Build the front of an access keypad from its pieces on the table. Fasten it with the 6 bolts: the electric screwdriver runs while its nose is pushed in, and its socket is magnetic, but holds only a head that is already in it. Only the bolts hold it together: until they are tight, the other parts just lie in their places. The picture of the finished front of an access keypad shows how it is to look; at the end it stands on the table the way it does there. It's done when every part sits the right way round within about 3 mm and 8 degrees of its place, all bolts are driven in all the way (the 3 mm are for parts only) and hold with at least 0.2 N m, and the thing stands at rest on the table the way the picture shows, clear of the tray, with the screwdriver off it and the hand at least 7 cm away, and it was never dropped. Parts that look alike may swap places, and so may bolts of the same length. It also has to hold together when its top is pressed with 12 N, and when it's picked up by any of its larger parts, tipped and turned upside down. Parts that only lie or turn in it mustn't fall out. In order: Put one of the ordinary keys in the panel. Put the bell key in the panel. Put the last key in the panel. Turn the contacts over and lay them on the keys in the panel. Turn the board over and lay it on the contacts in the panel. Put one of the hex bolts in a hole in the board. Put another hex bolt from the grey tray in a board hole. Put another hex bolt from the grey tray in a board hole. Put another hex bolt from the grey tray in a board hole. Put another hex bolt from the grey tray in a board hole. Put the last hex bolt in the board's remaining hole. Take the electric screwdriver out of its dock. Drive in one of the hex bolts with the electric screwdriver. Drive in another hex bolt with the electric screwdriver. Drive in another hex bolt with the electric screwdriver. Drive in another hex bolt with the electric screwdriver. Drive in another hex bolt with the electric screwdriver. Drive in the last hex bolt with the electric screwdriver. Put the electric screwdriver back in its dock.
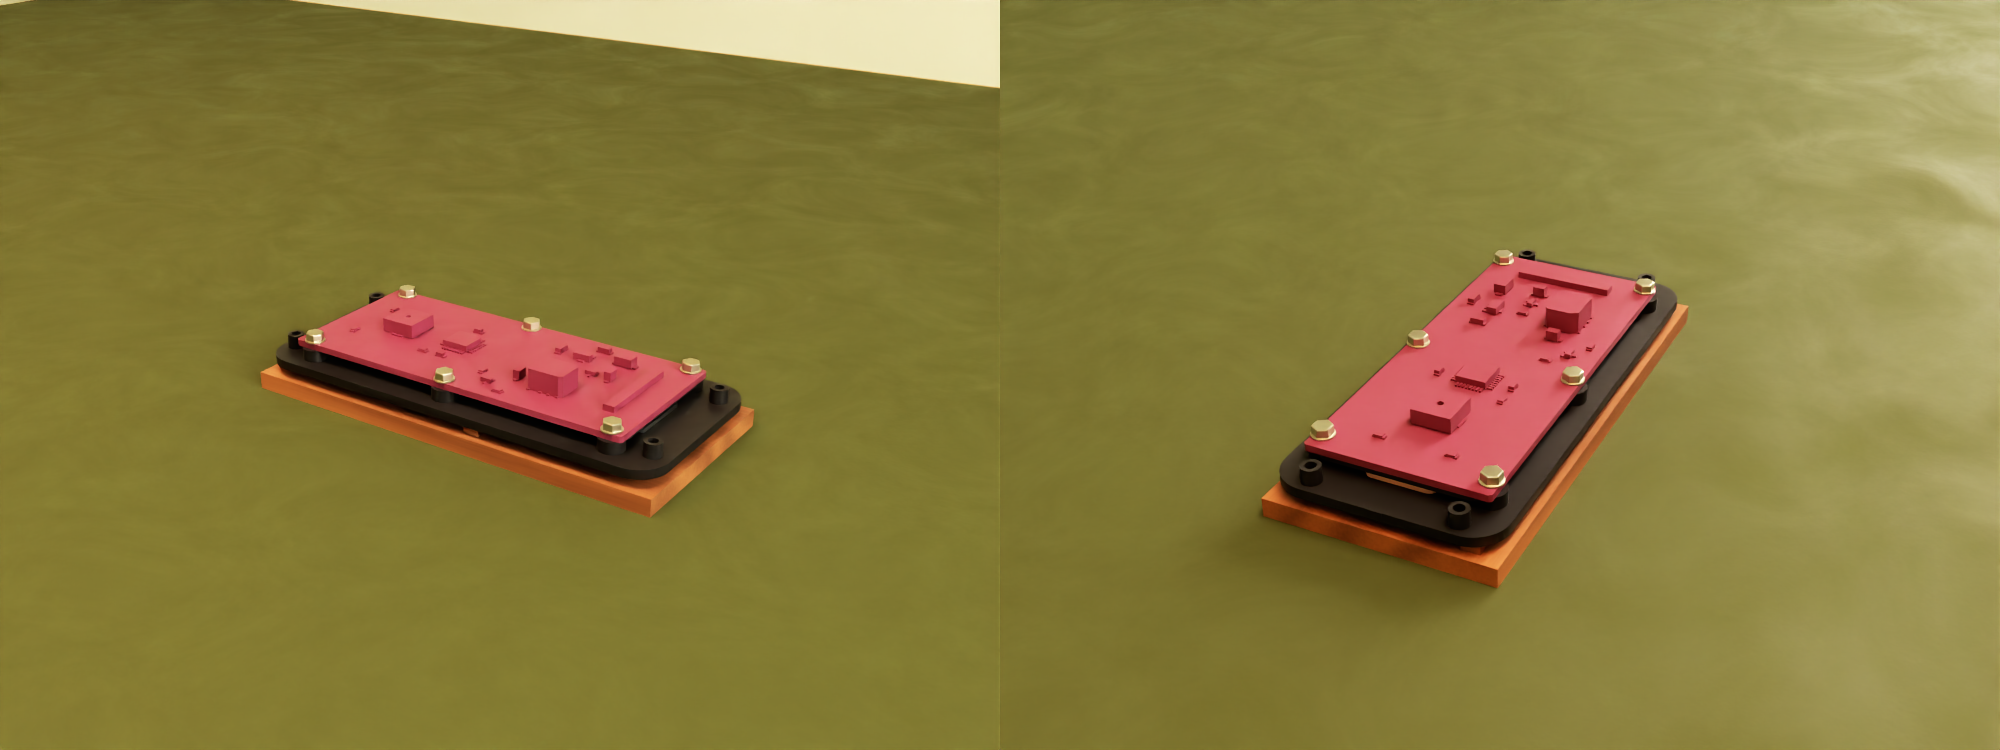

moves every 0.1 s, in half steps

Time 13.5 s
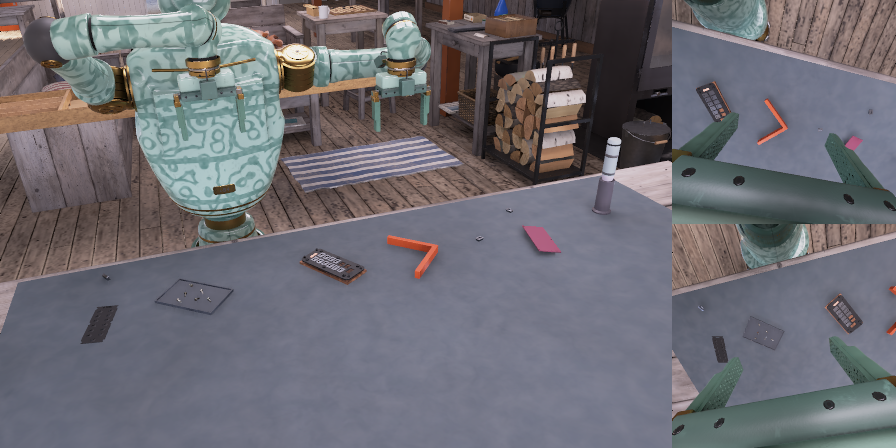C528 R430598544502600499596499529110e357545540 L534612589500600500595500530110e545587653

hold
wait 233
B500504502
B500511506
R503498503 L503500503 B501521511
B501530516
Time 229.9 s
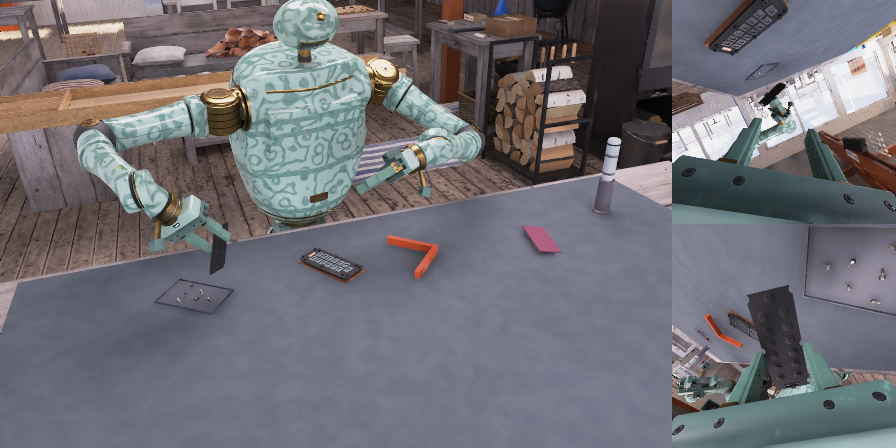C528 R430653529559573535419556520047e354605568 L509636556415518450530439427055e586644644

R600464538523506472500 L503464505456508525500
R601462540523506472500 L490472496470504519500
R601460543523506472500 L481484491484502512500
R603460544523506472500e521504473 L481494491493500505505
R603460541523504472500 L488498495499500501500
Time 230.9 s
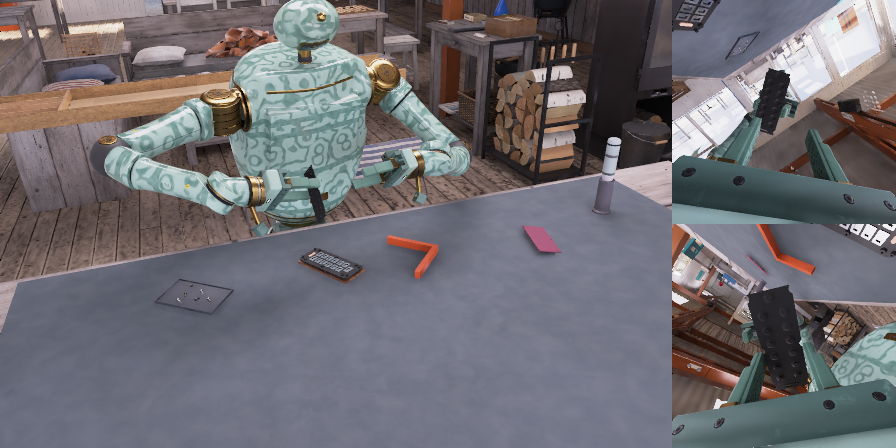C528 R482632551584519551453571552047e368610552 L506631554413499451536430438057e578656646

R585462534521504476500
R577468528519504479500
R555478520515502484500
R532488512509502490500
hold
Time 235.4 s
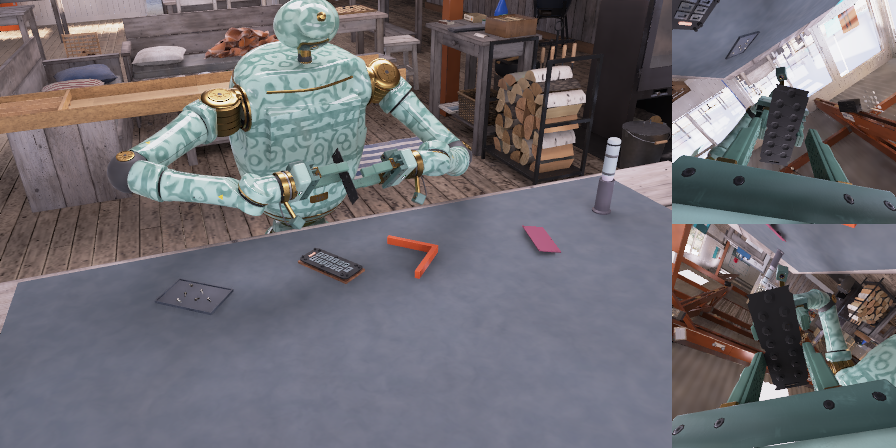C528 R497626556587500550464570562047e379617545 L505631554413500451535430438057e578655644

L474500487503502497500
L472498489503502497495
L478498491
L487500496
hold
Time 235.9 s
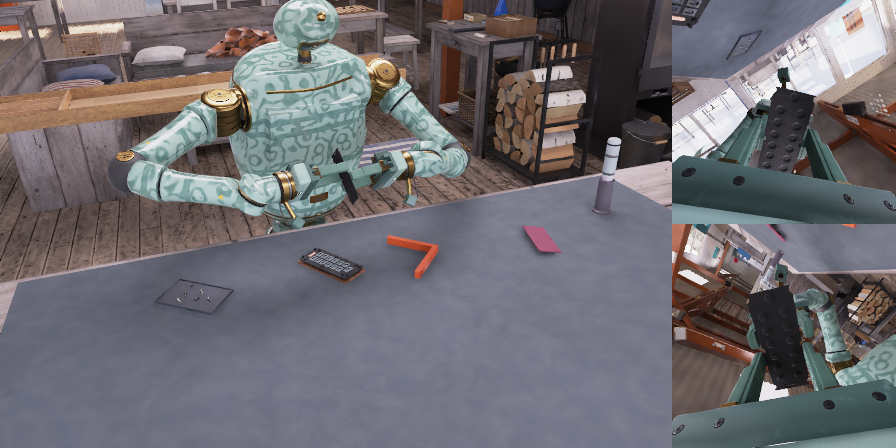C528 R497626556587500550464570562047e379617545 L500631551412502452533430436055e576655639

hold
L500498500500500500495
hold
L499500501500500500495
L500500503
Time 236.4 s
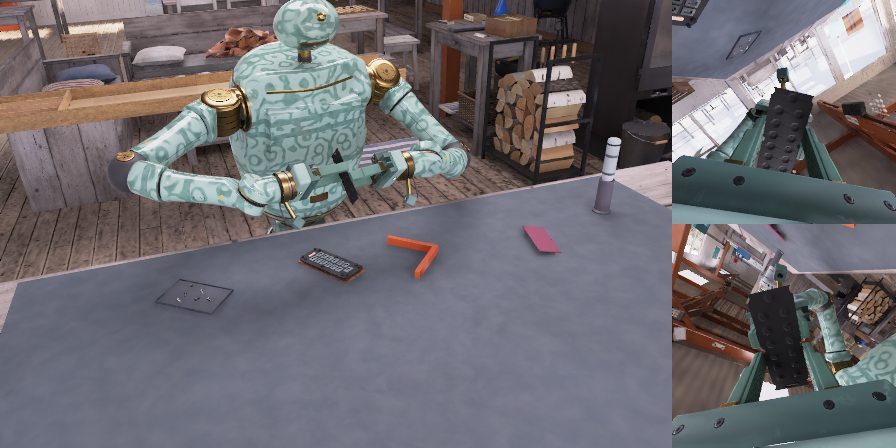C528 R497626556586500550464570562047e379617545 L500631551412502452533430436048e576655639

L500500503500500500495
hold
L499500501499500499495
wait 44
R500498500500500500515
R500498500500500500510
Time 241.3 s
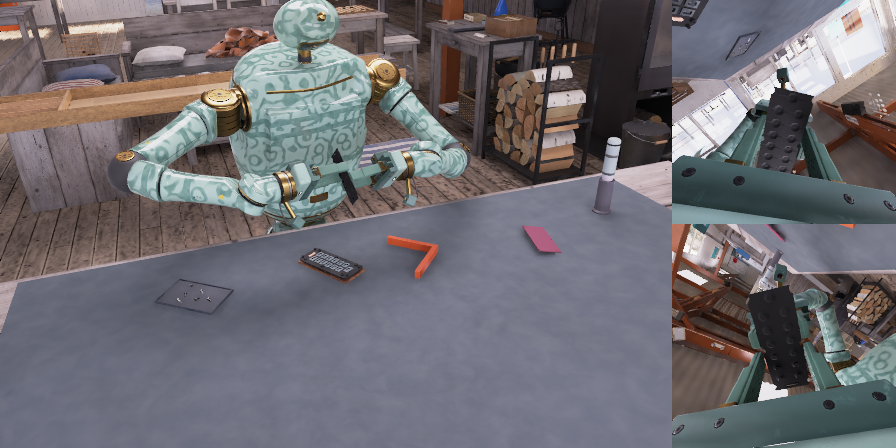C528 R497626556586500550464570561062e379617545 L500631551412502452533430437047e576655639

hold
hold
hold
R490500496 L503498503
R478500488 L507498504
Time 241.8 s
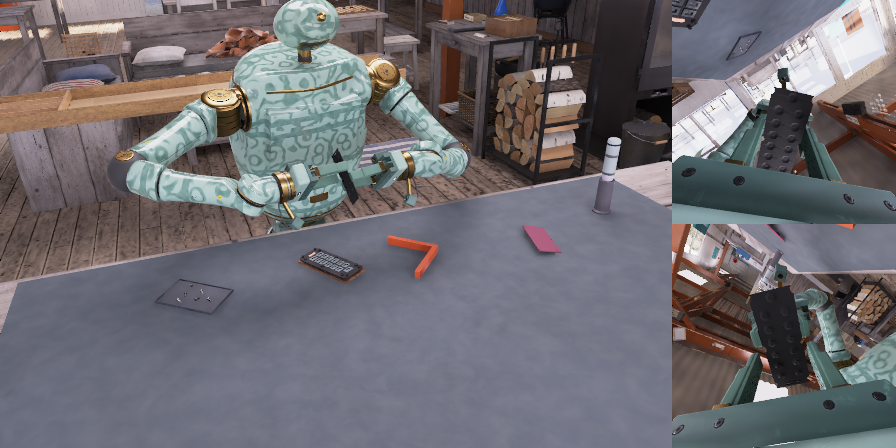C528 R495626555586500550464570562057e379617545 L500631551412502452533430437047e576655640

R459498480 L509498505
R443498471 L507498504
R447498472 L503498503
R462500479 L501498501
R482500490
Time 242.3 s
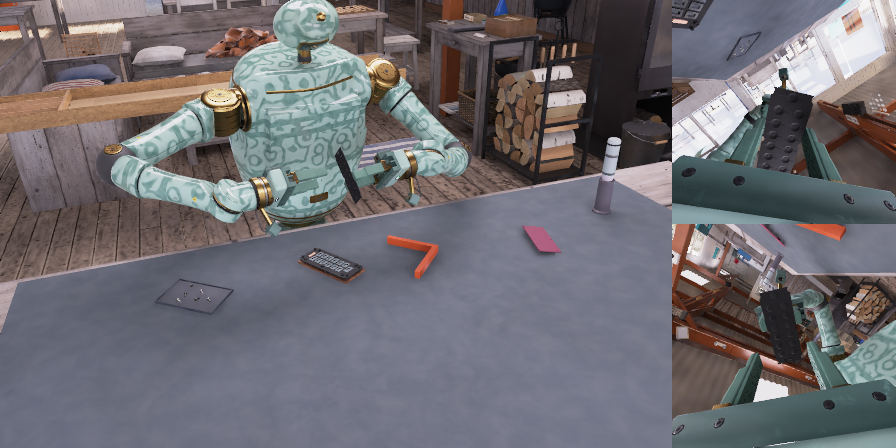C528 R484626549587500550464570562057e371615550 L502631551412502452533430437047e577655641

hold
R499498501
hold
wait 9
Le507490501
Le520474499
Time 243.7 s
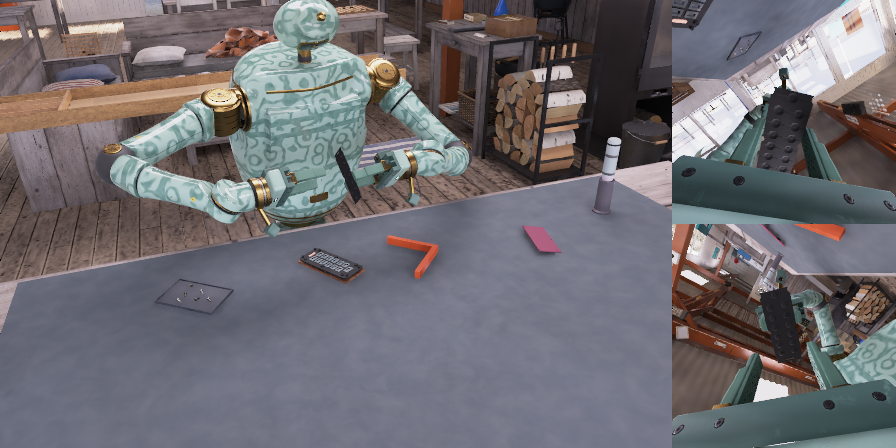C528 R484626549586500550464570562057e371614550 L501630551412502452533430437047e577654641

Le530464497
Le532460497
Le524468497
hold
hold
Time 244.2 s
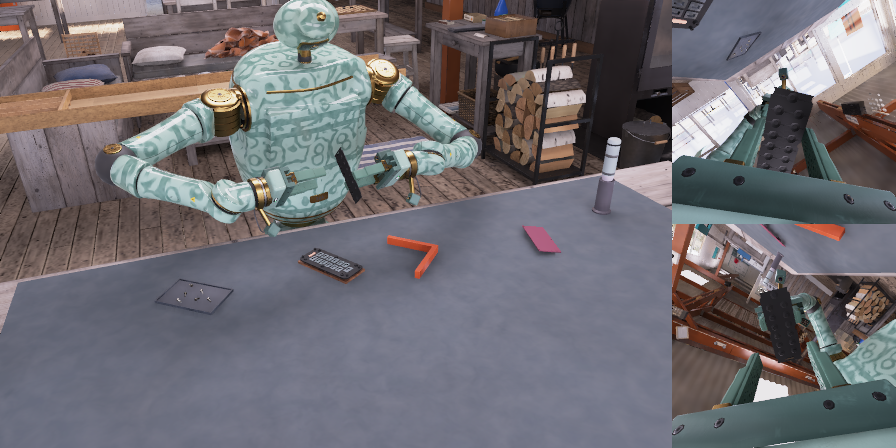C528 R484626549586500550464570562057e371615550 L502631551412502452533430437047e583646640

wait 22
L499500501
R490500496 L496508499502500491500
R478500488 L493518496506500481500
R455500476 L485534492508502464500
R437500465 L481550488511504451500
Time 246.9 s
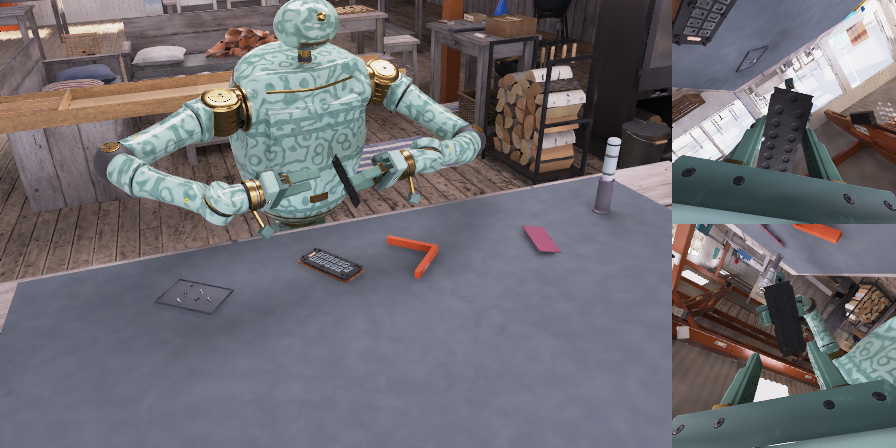C528 R479626546586500550464570562057e368614552 L500635550413515453523428434047e586640637

R421500459 L479560487515506441500
R411498455 L481564488516506437500e492400431
R408498453 L485562489516508434500
R411498453 L488560489518510435500
R417500455 L488558492519510437500
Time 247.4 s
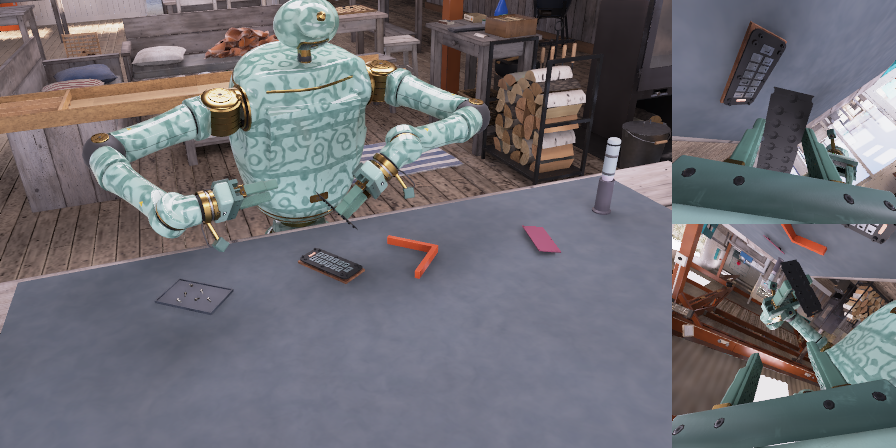C528 R457626534587501550464570562057e361611559 L495651547433566465479438424047e581617619

R426500460 L488558492519512437500
R447498472 L488556492521514438500
R469498483 L488554492522516442500
R488498492 L490554493522516445500
L490552496520514451500
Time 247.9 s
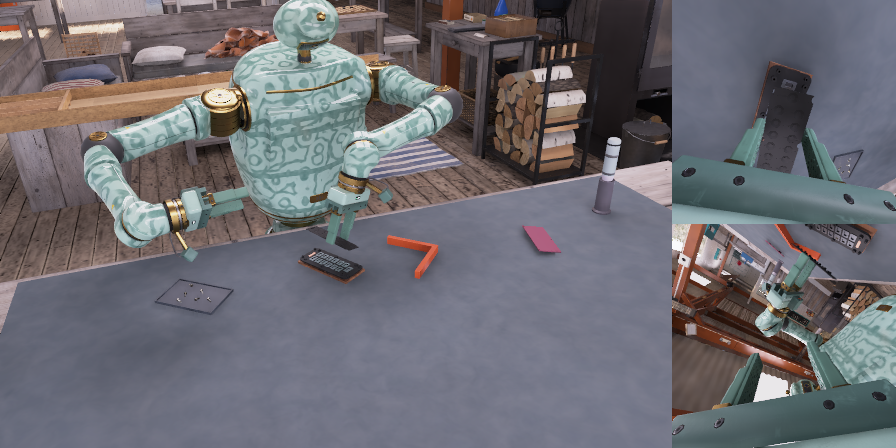C528 R444626527586500550464570562057e360610560 L491667544475596488444476421047e558604600

R500498503 L493548496516510461504
L494544497514508469500
L496536499509506481500
L497528500504504490500
hold
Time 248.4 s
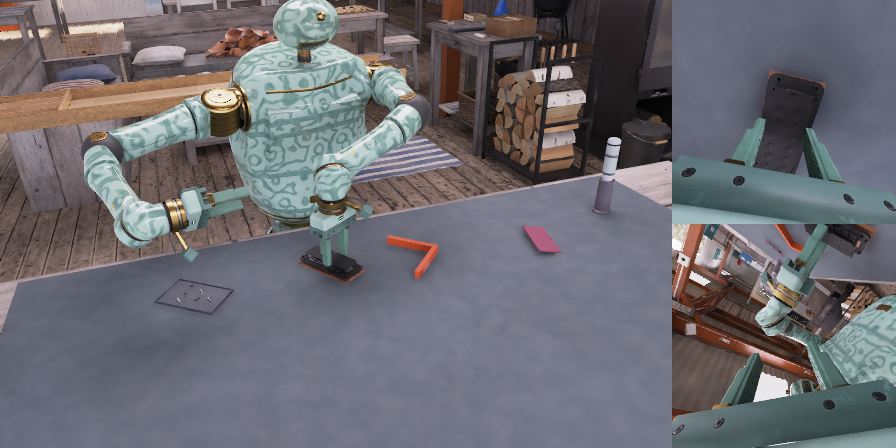C528 R444626527586500550464570562057e360610560 L490678543499600500436499423047e540606594

L499504501500500500500
hold
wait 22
L500500500
L500502500
L500504500501500499500
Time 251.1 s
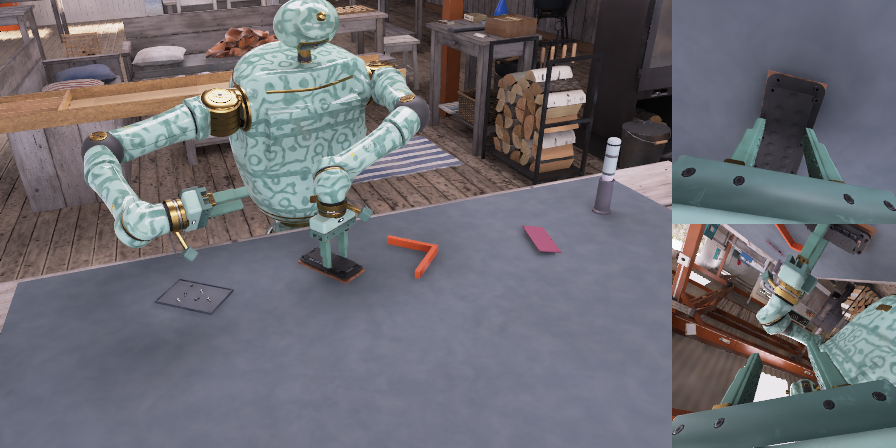C528 R444626527586500550464570562057e360610560 L490679543499600500436500423047e540607594

hold
L499502501
L499502501
L499502501
L499498501
hold
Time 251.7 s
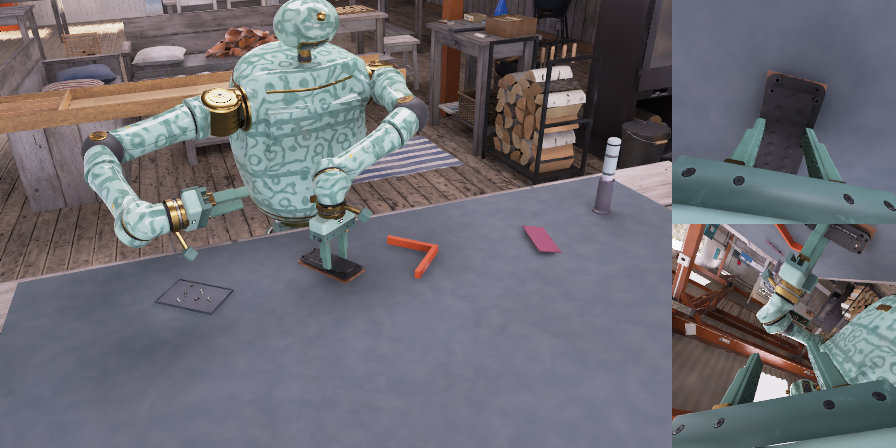C528 R444626527586500550464570562057e360610560 L489679543500600500436500423047e539607594

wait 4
L500500500
L501500499
L500500500
L499500501
L497500503
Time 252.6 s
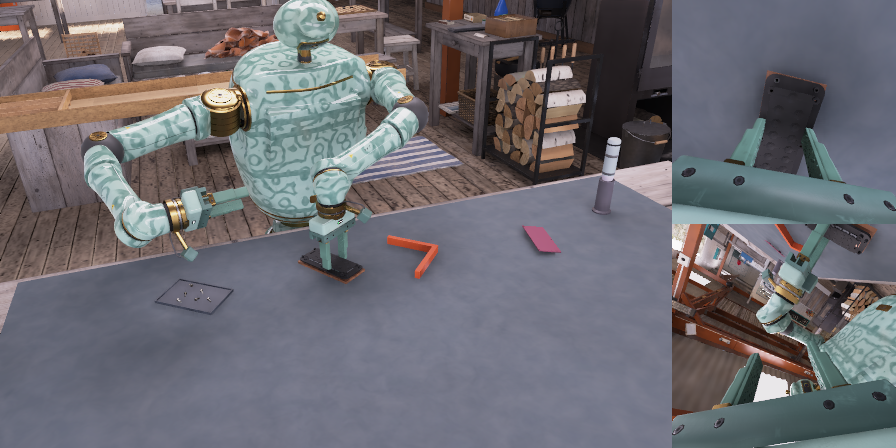C528 R444626527586500550464570562057e360610560 L489680543500600500436500423047e539607594

hold
L497502503
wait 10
L500500500
L501502501
hold
L503502500
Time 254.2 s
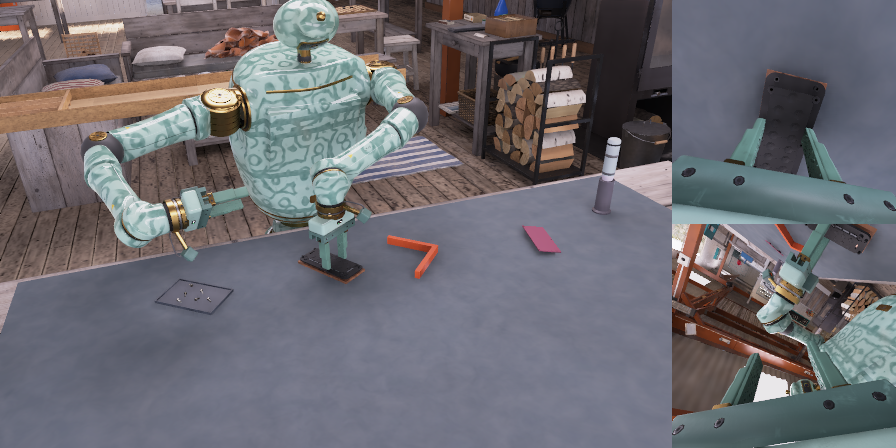C528 R444626527586500550464570562057e360610560 L489680543500600500436500423047e539607594

hold
L501502501
L499502501
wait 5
L501502501
hold
hold
hold
hold
Le510550507
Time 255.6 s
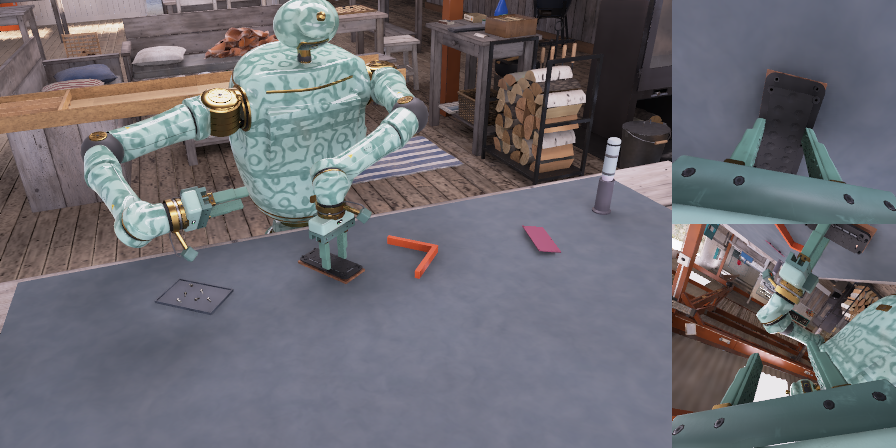C528 R444626527586500550464570562057e360610560 L489680543500600500436500423047e539608594

hold
hold
L500500500
hold
L501500499
hold
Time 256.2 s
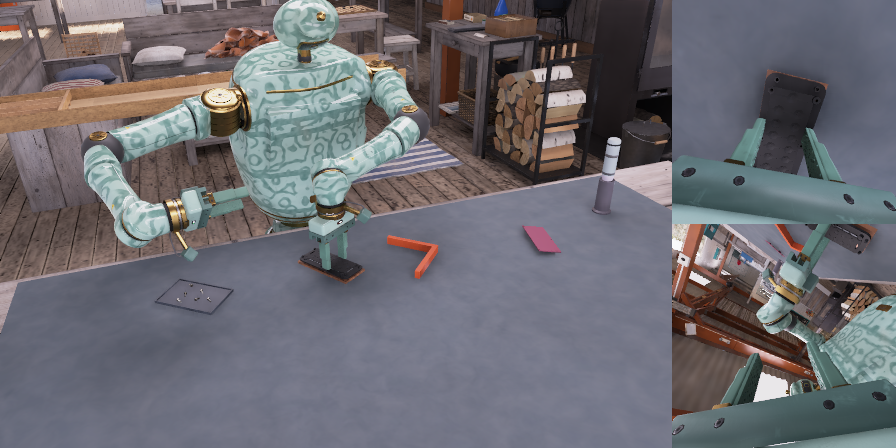C528 R444626527586500550464570562057e360610560 L489680543500600501436501423047e540614595

L503502500
L501502501
L499502501
L497502503
hold
hold
hold
L499502501
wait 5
Le505536507
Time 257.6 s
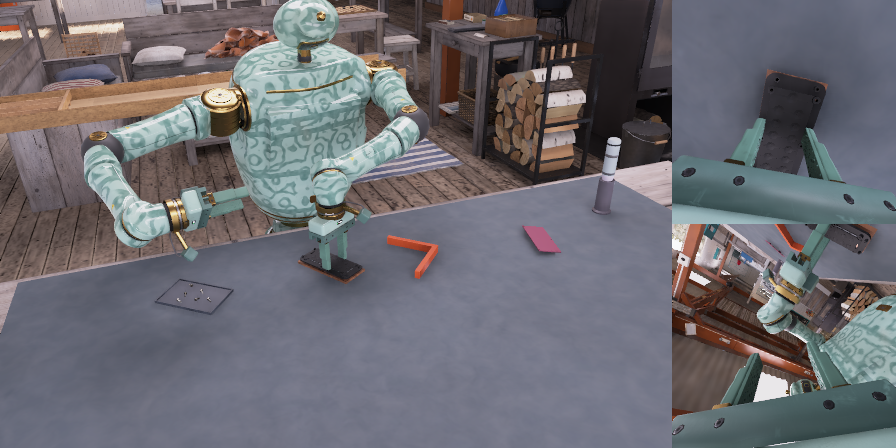C528 R444626527586500550464570562057e360610560 L489680543500600500436501423047e539614595

hold
L501502501
L501502501499500501514
L501502501500500500507
hold
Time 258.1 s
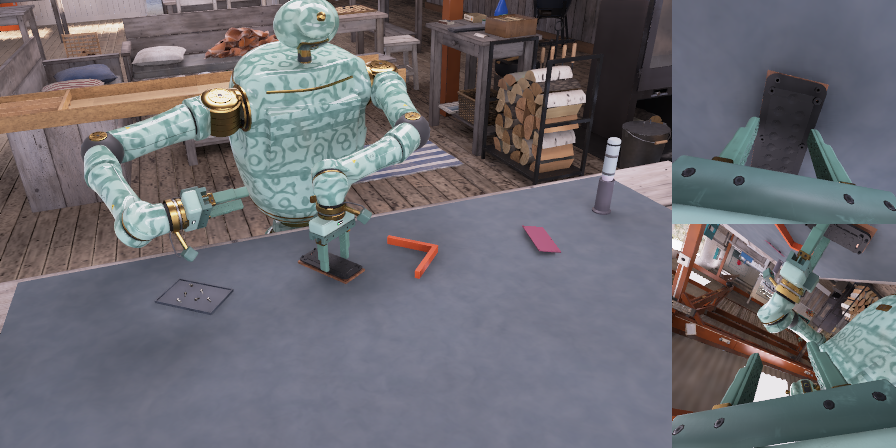C528 R444626527586500550464570562057e360610560 L489680543500600500436501423061e540618595

hold
L499498501
hold
hold
L499498499500500503500
L497498497499500504500
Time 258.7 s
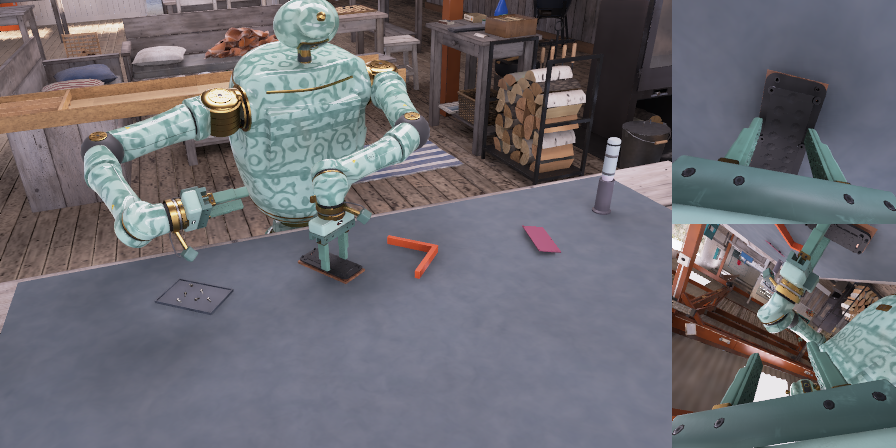C528 R444626527586500550464570562057e360610560 L489680543500600500436500423054e540618595

L497500497
L497500497
L497500497
L496500499
hold
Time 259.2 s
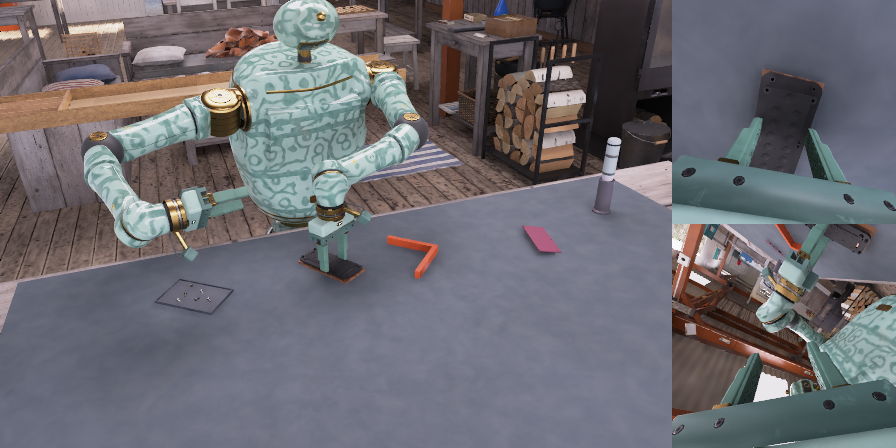C528 R444626527586500550464570562057e360610560 L489680542499600500436499423055e539619595

hold
L501498501
L502494504500500500505
L505482507
L505470507
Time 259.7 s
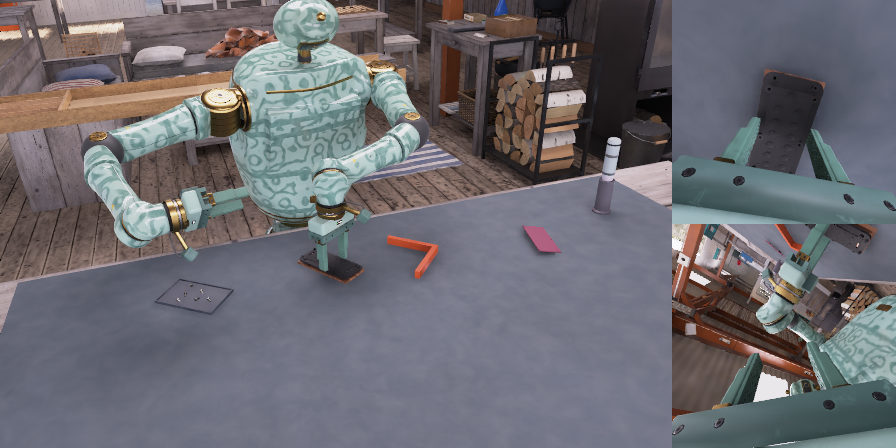C528 R444626527586500550464570562057e360610560 L489679543499600500436499423060e540618595

L504464504
L504468501
L501480501
hold
hold
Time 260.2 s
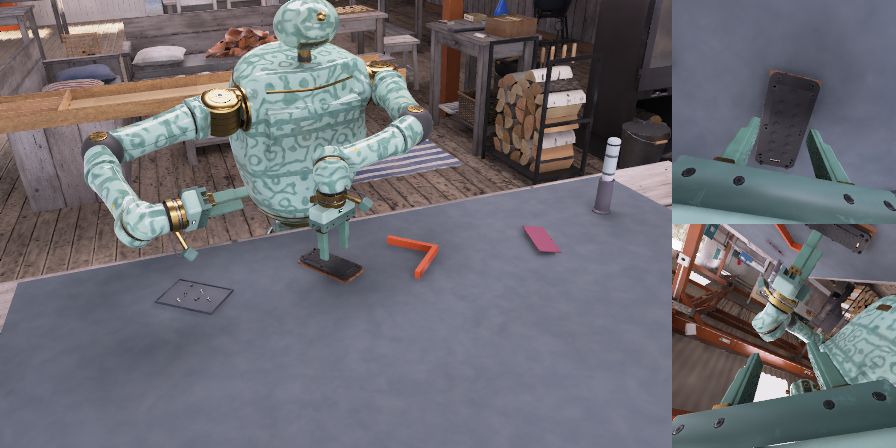C528 R444626527586500550464570562057e360610560 L489673543499600500436499423060e542614595

L500498500
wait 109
L507500501
L519500503500504500505
L541500508500508500500
L566498513500512500500
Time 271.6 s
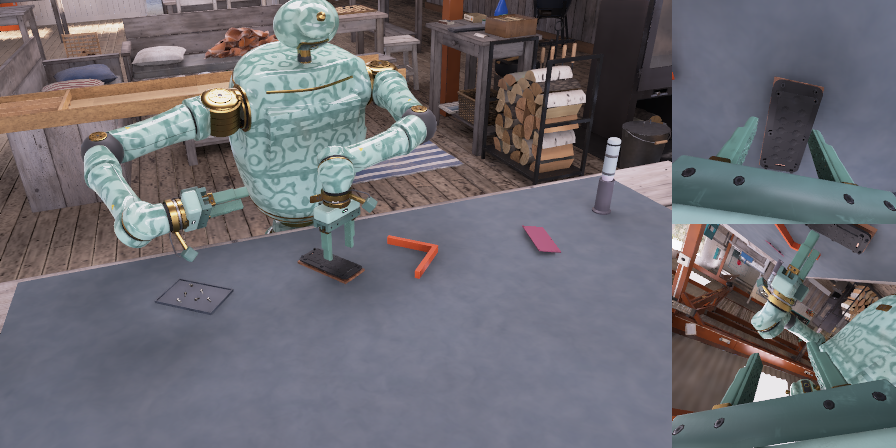C528 R444626527586500550464570562057e360610560 L494673544499600500434499425065e546614596

L586496518500516500500
L597496520500518500500
L603496520500518500500
L606498520500518500504
L606498520500520500500
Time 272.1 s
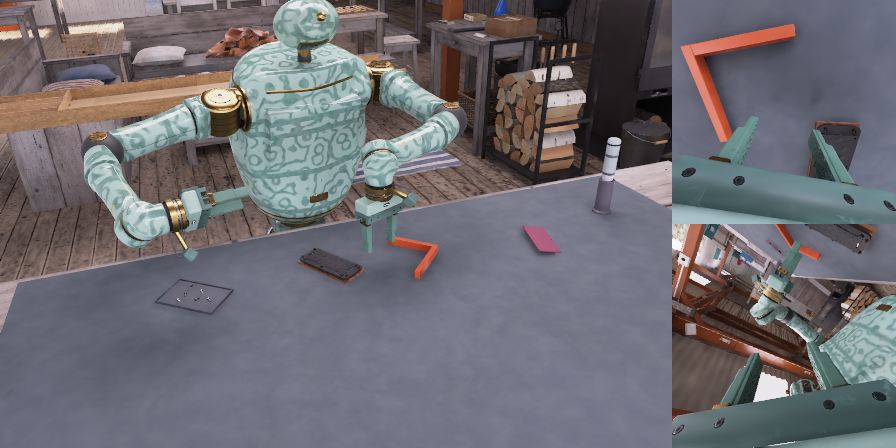C528 R444626527586500550464570562057e360610560 L519672549498600500423498437069e566616606

L604500518501520499500
L603500517501518499500
L603500517501518499500
L602500518500518500500
L602496518500520500505
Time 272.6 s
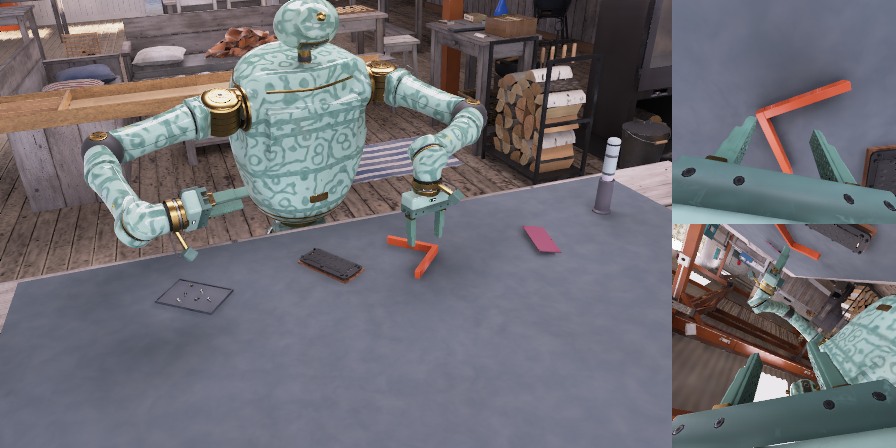C528 R444626527586500550464570562057e360610560 L546672554498600500413499451069e581618619

L603498520500520500500
L603500520501518499500
L602498518500518497500
L600496520499518499500
L602496521500518500500
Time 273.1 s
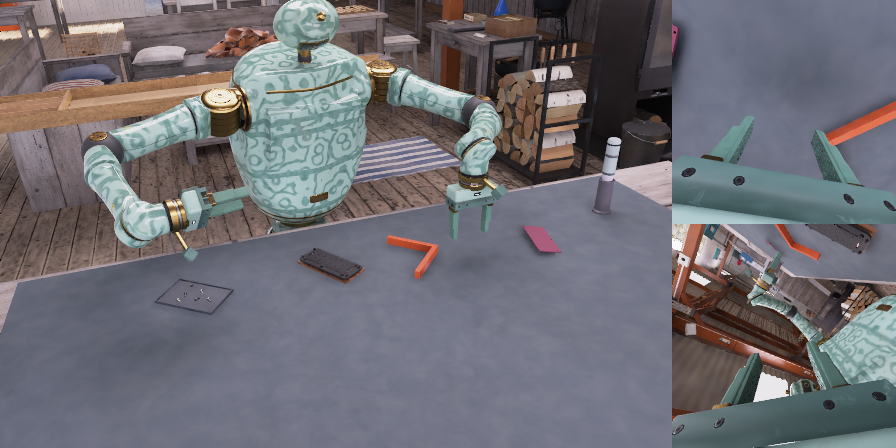C528 R444626527586500550464570562057e360610560 L573672559499600500405499468074e590619631

L603494520500518500500
L600496517500518500500
L600498520499520499505
L600500520500520497500
L599498519500518497500e503492505
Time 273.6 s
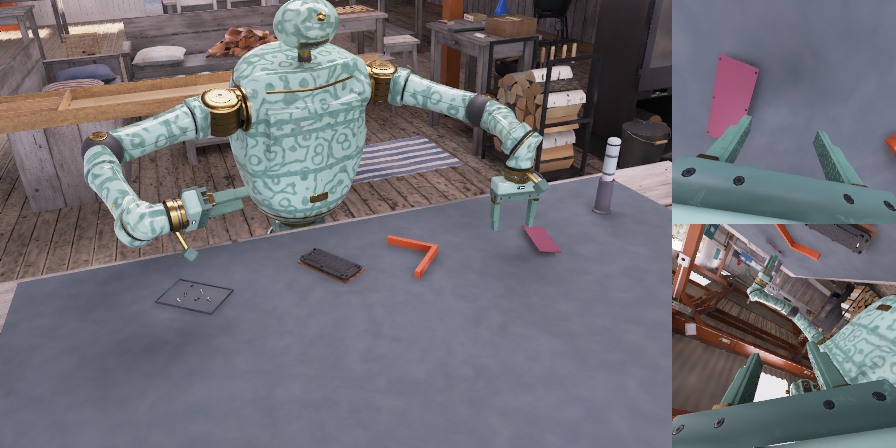C528 R444626527586501550464570562057e360610560 L600671564498600500401499485079e593620637

L586504515500516500500
L567510515500512500500
L540518509500508497500
L517520502500504497503
L503516500499500499500
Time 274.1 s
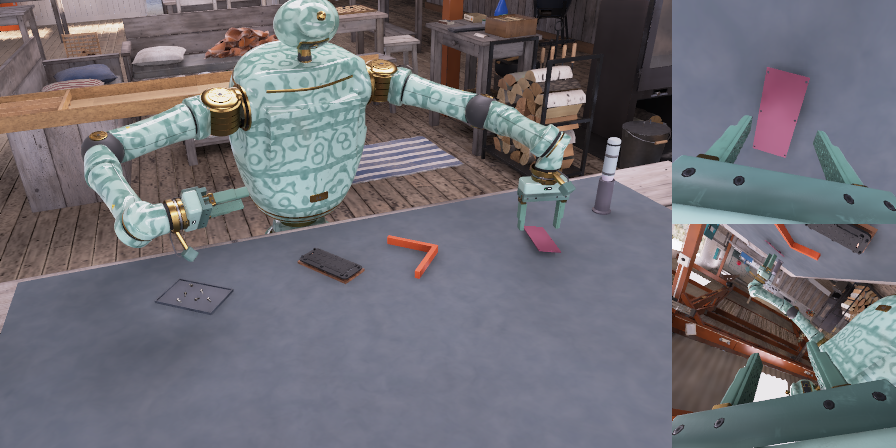C528 R444626527586501550464570562057e360610560 L616675568499600501400499495082e592620636

L500506500499500499495
L500500500
hold
hold
hold
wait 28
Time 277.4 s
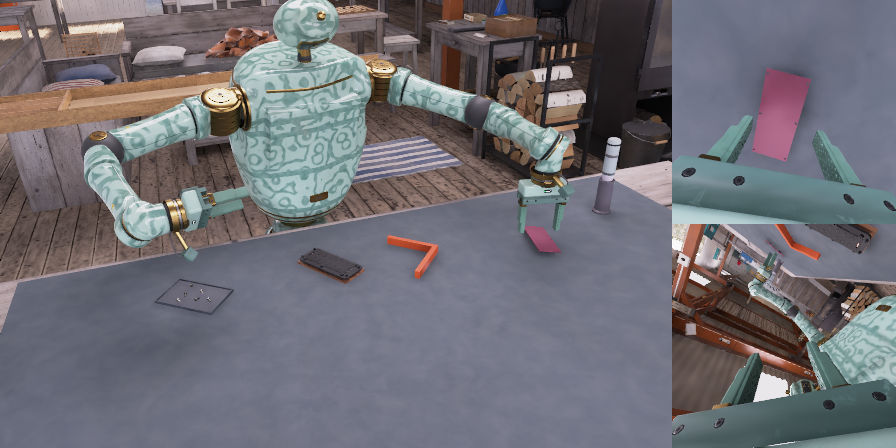C528 R444626527586500550464570562057e360610560 L616676567499600500400499495077e592621636

L501500499
L507500493
L509500487
L512500484
L509502487
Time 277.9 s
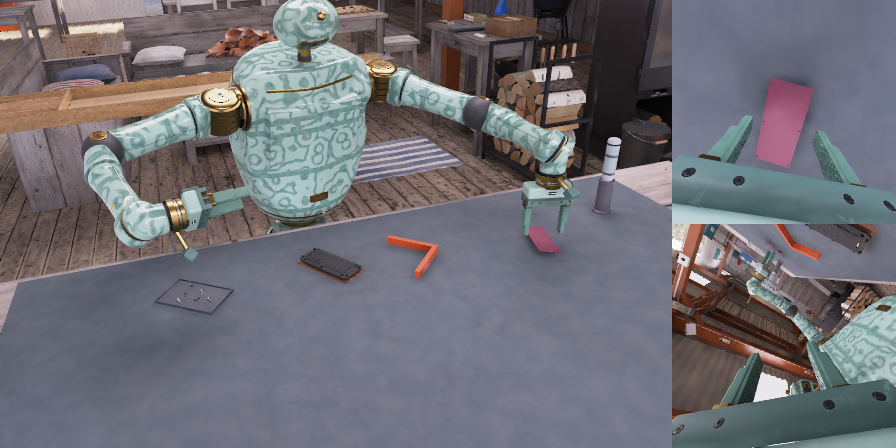C528 R444626527586500550464570562057e360610560 L618676565499600501400499495077e590620632

L507500493
hold
hold
hold
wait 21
L499500501500500500497
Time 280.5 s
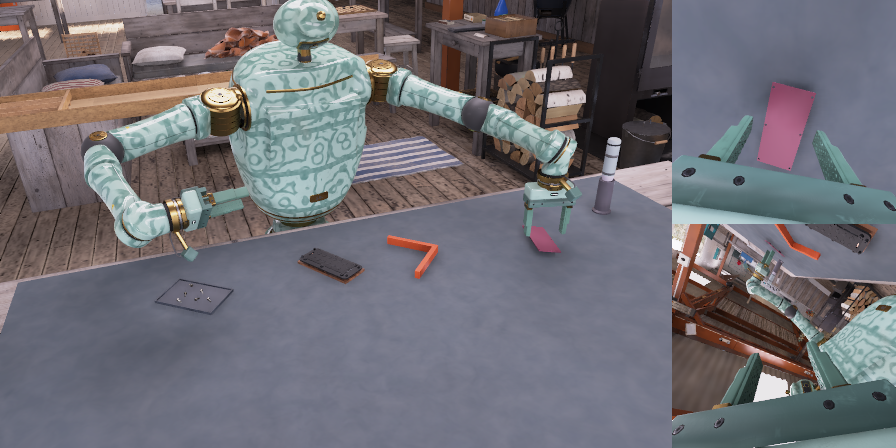C528 R444626527586500550464570562057e360610560 L618676564499600500400499495076e589620630

L499504501500500500507
L499508501500500500496
L500510500
L499510499500500500497
L499510499
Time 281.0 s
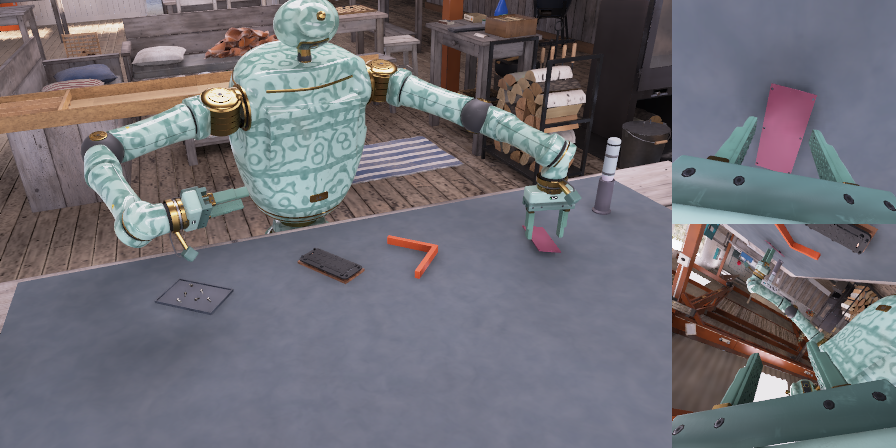C528 R444626527586500550464570562057e360610560 L618679564499600500400499495067e589621630

L499510501500500500497
L500508503
L500508503
L499510501
L499510501
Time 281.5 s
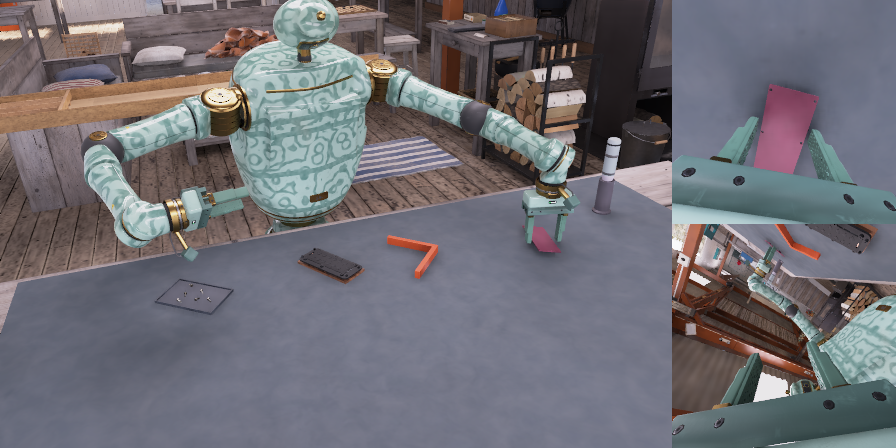C528 R444626527586500550464570562057e360610560 L618682564499600501400499495064e588622630

L500508500
L500508500
L499506501
L499504501
hold
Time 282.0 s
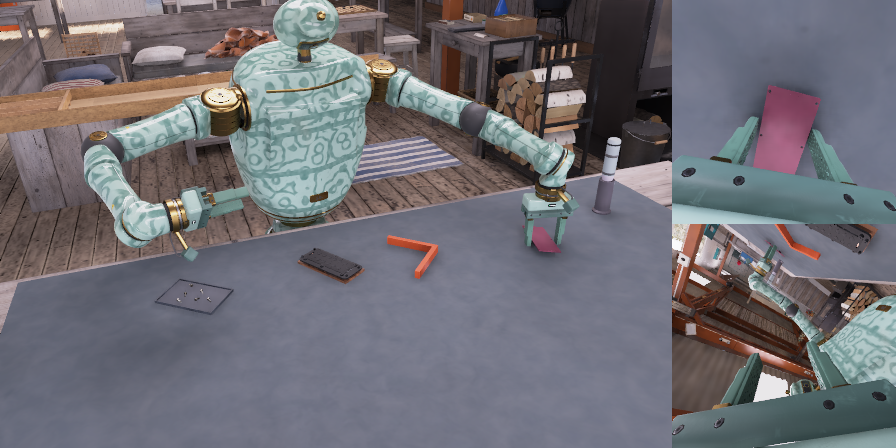C528 R444626527586500550464570562057e360610560 L618684564499600500400499495064e588623629

L500502500
L500502500
L500500500
hold
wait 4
L500500500500500500496
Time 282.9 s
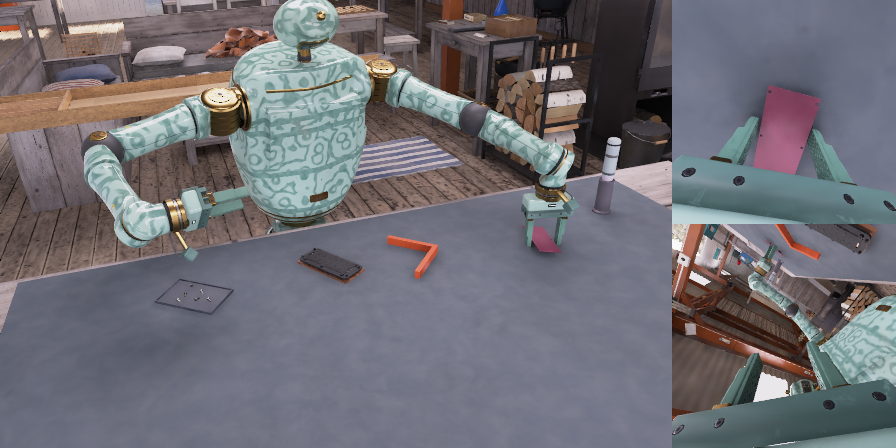C528 R444626527586500550464570562057e360610560 L618684564499600501400499495062e588623629

hold
L499500501500500500496
hold
L500500500500500500496
hold
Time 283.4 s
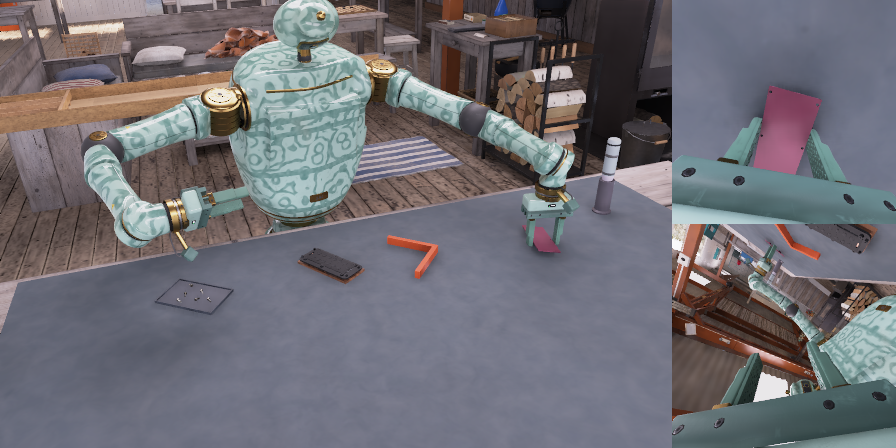C528 R444626527586500550464570562057e360610560 L618684564499600501400499495055e588623629

L500500500500500500496
hold
hold
L499500501500500500505
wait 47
L500496500
L500484500
